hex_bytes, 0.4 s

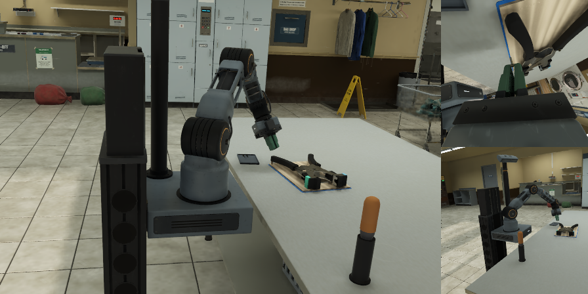R 228 473 1605, 38 83 -42, 90 -22 39, 5. Base. Camera 567, 1 29 96, 100 -5 0

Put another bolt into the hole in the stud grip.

65C93F91649A67B333FFF800800800
